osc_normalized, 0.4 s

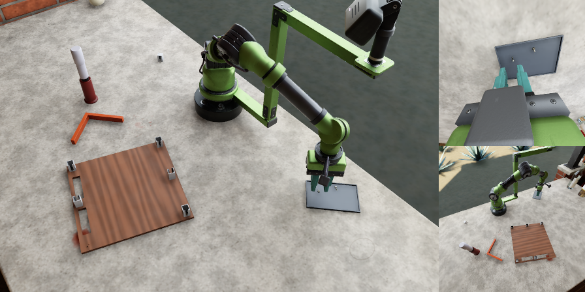R 16 480 51, -2 1 -100, -73 68 2, 24. Camera 658 857 970, -41 -54 -74, -79 61 0

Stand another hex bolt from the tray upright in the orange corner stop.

[-0.033, 0.023, -0.105, -0.010, -0.037, 0.088, 0.49]
